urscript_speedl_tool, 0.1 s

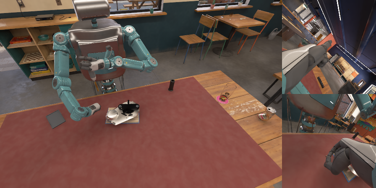R -336 808 612, -12 95 29, 67 -14 73, 0, tips 18 41 105, 19 54 107, 6 45 63. L -337 381 612, -99 -14 1, -1 15 99, 0, tips 66 -95 80, 22 -40 74, 5 -41 74. Base. Camera 850, 0 71 70, 100 -1 0

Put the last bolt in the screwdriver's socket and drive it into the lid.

speedl(in_tool([0.007, -0.013, -0.040, -0.55, 0.02, 0.51]), a=5) # right
rq_move(255) # right
set_thumb([0.000, 0.000, 0.000]) # right
set_index([0.000, 0.000, 0.000]) # right
set_middle([0.000, 0.000, 0.000]) # right
speedl(in_tool([-0.007, -0.018, 0.020, 0.03, 0.01, 0.01]), a=5) # left
rq_move(255) # left
set_thumb([0.000, 0.000, 0.000]) # left
set_index([0.000, 0.000, 0.000]) # left
set_middle([0.000, 0.000, 0.000]) # left
set_base([0.000, 0.000, 0.00])
